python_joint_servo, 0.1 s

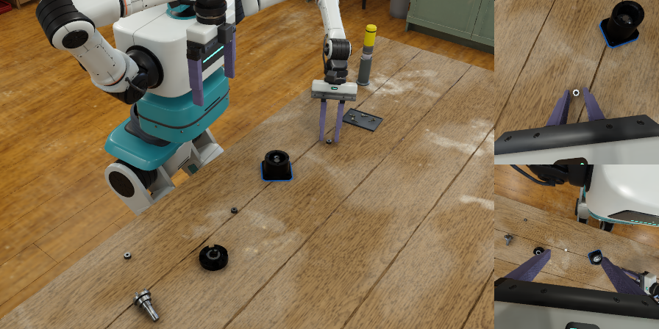R joints -12 140 60 119 -30 91 -117, 257 -165 327, 0 0 -100, 0 100 0, 128. L joints 104 57 -120 116 -84 50 -17, 435 175 19, 13 -35 -93, -94 -34 -1, 33. Torso joints 257. Base. Camera 850 -1059 982, -38 67 -64, 87 49 0
right.servo_j([-0.211, 2.448, 1.045, 2.073, -0.519, 1.592, -2.046])
right.gripper.move(0.128)
left.servo_j([1.821, 0.995, -2.087, 2.017, -1.463, 0.865, -0.293])
left.gripper.move(0.033)
torso.move(0.257)
base.move(0.000, 0.000, 0.000)

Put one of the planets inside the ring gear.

right.servo_j([-0.211, 2.447, 1.044, 2.071, -0.518, 1.595, -2.047])
left.servo_j([1.879, 0.899, -2.101, 1.994, -1.451, 0.971, -0.223])
left.gripper.move(0.041)
torso.move(0.256)
